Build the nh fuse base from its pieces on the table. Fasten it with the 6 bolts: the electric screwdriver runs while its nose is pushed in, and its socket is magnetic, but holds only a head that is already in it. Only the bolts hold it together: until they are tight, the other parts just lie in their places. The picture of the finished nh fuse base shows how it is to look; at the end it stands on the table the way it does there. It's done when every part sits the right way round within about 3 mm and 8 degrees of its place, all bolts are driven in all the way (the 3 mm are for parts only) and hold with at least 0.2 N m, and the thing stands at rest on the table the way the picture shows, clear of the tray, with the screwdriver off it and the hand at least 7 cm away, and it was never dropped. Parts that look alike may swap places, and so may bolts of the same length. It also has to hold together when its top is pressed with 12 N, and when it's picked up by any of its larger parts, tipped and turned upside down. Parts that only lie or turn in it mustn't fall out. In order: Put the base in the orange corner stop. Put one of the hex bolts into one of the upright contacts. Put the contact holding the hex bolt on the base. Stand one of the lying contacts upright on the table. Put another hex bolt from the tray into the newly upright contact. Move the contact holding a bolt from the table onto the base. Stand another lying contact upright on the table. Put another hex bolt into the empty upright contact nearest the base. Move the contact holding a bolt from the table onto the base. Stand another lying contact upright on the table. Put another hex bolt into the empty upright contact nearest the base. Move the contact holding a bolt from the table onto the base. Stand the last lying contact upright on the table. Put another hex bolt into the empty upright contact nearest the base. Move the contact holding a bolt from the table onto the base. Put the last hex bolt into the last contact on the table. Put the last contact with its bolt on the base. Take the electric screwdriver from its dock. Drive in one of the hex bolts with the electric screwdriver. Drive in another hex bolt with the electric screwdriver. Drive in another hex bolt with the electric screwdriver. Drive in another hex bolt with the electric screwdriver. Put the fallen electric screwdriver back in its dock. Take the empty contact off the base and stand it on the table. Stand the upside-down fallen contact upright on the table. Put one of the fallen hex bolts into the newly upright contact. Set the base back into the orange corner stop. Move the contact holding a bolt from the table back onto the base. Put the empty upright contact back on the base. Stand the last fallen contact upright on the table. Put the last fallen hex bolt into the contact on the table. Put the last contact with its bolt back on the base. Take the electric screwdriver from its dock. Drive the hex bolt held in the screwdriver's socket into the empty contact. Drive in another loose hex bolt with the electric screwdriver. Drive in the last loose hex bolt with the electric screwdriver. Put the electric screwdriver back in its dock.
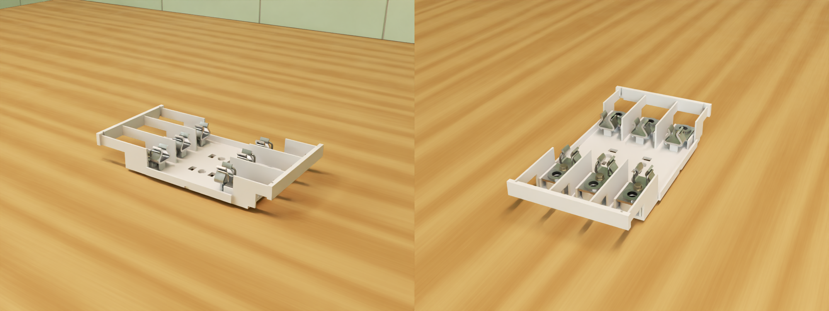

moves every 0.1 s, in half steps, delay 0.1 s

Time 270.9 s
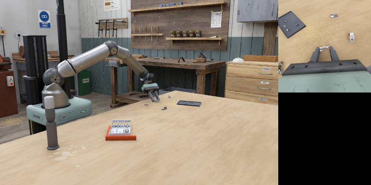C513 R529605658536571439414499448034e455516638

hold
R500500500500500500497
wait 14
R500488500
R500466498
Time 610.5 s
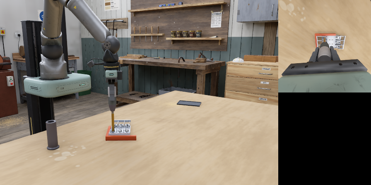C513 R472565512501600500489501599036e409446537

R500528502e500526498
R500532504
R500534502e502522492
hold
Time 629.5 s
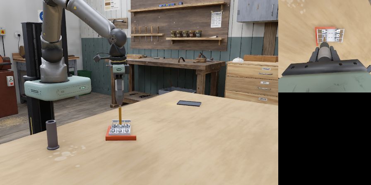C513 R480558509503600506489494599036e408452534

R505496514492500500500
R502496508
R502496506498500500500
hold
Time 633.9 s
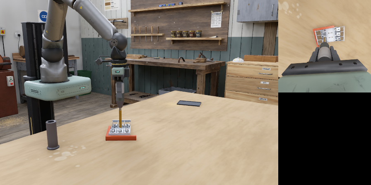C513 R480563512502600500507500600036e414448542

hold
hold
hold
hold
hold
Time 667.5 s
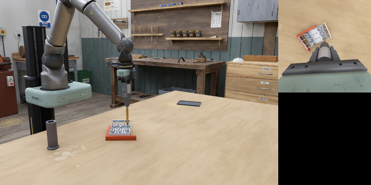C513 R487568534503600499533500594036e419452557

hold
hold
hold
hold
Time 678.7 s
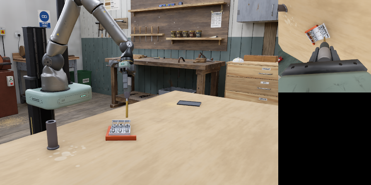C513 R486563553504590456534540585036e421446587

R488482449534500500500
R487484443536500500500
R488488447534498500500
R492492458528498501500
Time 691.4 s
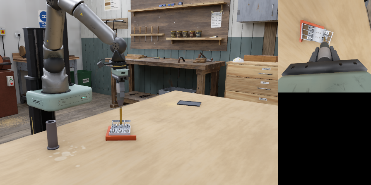C513 R479567534504600501462500592036e406454551

hold
hold
hold
hold
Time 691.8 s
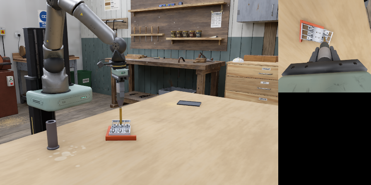C513 R479567534504600501462500592036e406454551

hold
hold
hold
hold
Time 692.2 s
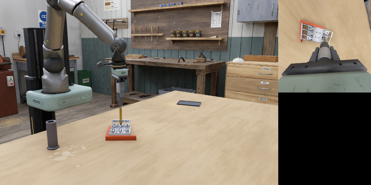C513 R479567534504600501462500592036e406454551

hold
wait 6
R502498498
hold
hold
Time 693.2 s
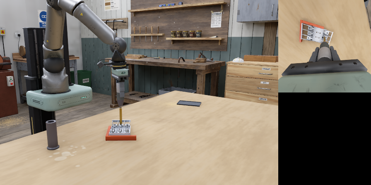C513 R479567534504600501462500592036e407454551

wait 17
R500500500
R500510500e498514500
R500522500e498526500
R500526500
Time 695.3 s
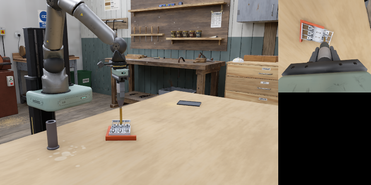C513 R479567534504600501462500592036e407456551

Re500512500
hold
hold
hold
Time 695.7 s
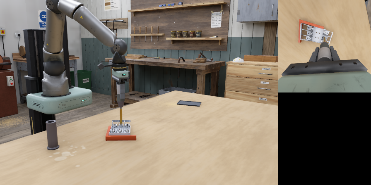C513 R479569534503600502462499592036e406459551

hold
hold
hold
hold
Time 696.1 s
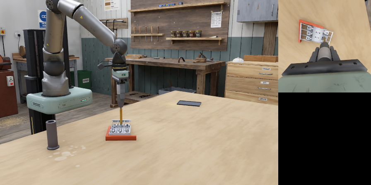C513 R479569534503600502462499592036e406459551

hold
hold
hold
hold
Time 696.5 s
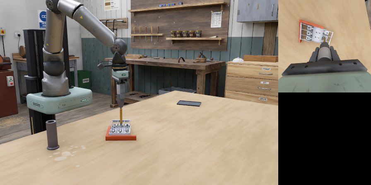C513 R479569534503600502462499592036e406459551

hold
hold
hold
hold
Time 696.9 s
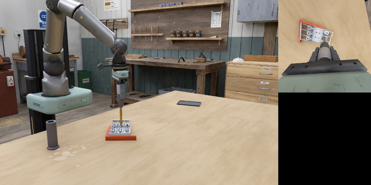C513 R479569534503600502462499592036e406459551

hold
hold
hold
R498516498
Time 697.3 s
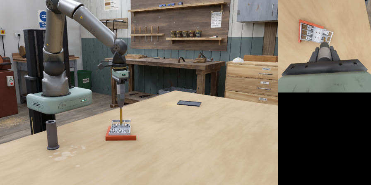C513 R479569534503600502462499592036e406459551

hold
hold
hold
hold
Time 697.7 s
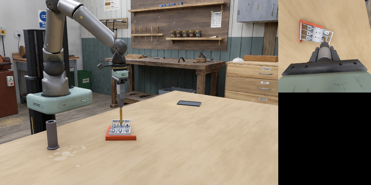C513 R479569534503600502462499592036e406459551

hold
hold
hold
hold
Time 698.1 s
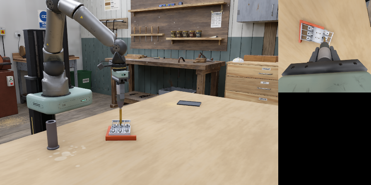C513 R479569535503600502461499592036e406459551

hold
hold
hold
hold
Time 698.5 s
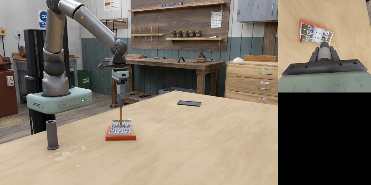C513 R480569535503600502461499592036e406459551

hold
hold
hold
hold
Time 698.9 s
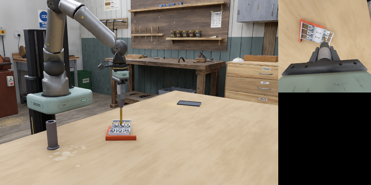C513 R480569535503600500461501592036e406458552

hold
hold
hold
hold
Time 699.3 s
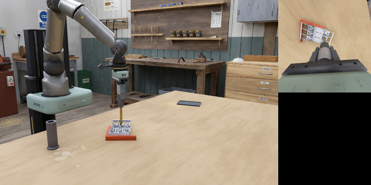C513 R480569535504600500462501592036e406458552

hold
hold
hold
hold
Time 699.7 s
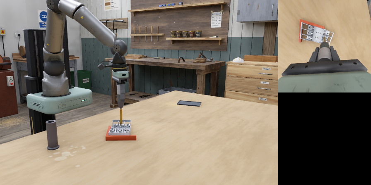C513 R480569534504600500462501592036e406458552

hold
hold
hold
hold
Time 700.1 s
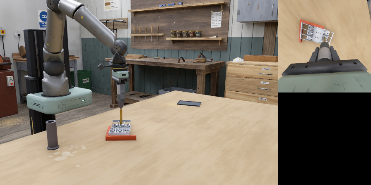C513 R480569534504600500462501592036e406458552

hold
hold
hold
hold
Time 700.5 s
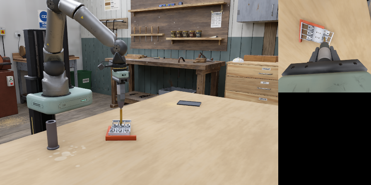C513 R480569534504600500462501592036e406458552

hold
hold
hold
hold
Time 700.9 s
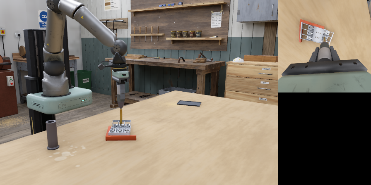C513 R480569535504600500462502592036e406458552

hold
R498510500500500500500
R499510512490500498500
R497512524480500499500
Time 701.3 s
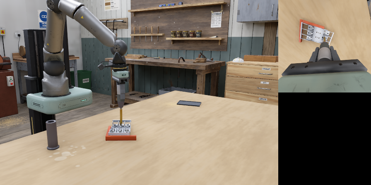C513 R480569535504600499462502592036e406458552

R497516532472500499500
R498520536466500500500
R494524538464500498500
R496524534466500498500
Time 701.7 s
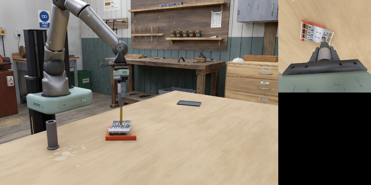C513 R480570542503598479461520590036e410454565

R495526528468500499500
R495524520474500499500
R497516512486500499500
R498504504494500500500
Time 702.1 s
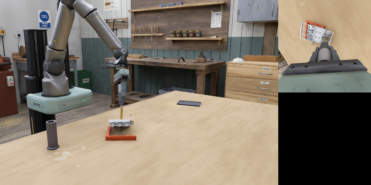C513 R479573550505590457462542582036e416453575

R498496502
R498494500
R500488502
R500482508
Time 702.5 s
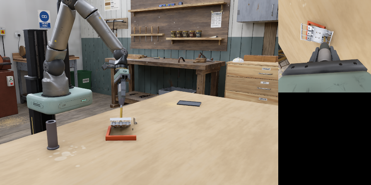C513 R479572551505589455461544581036e416452576

R501476514
R499472512
R497472514
R499476512
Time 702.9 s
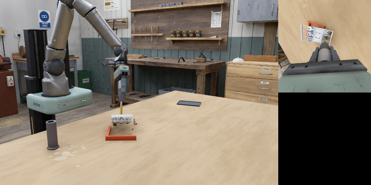C513 R479568553505589455462543582036e413451579

R498486506
hold
hold
hold
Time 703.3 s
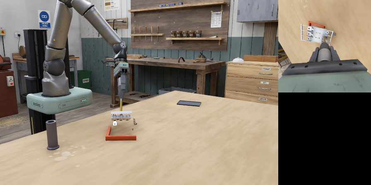C513 R478565554505589454462544581036e411449580

hold
hold
R500498500
hold
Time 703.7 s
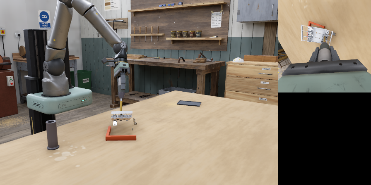C513 R479565555505589455462544581035e411449580

hold
hold
hold
hold
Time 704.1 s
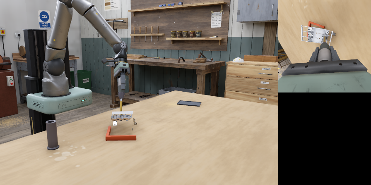C513 R479565555505589455462543582036e411449580

hold
hold
hold
hold
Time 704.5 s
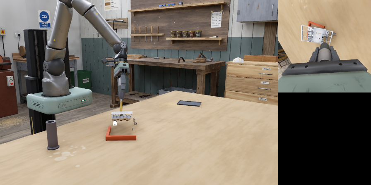C513 R479565555505589456461543582036e411449580

hold
hold
hold
hold
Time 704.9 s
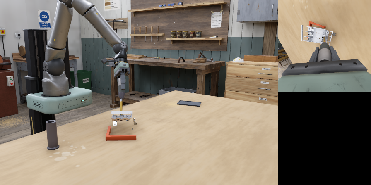C513 R479565555505589455462544581035e411450580

hold
hold
hold
hold
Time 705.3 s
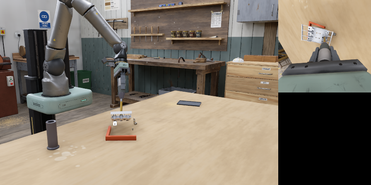C513 R479565555505589455461543582035e411449580

hold
hold
hold
hold
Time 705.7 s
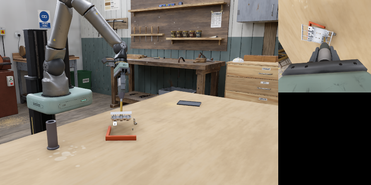C513 R479565555505589455462544581036e411450580

hold
hold
hold
hold
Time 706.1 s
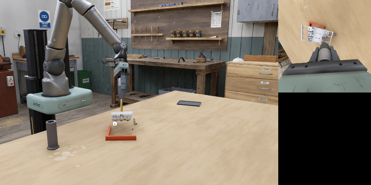C513 R479565555505589455462544581036e411450580

hold
hold
hold
hold
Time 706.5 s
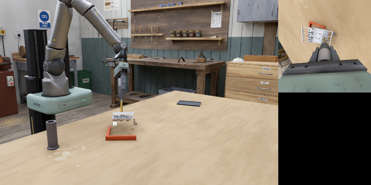C513 R479565555505589454462544581036e411450580

hold
hold
hold
R500496500496502500500
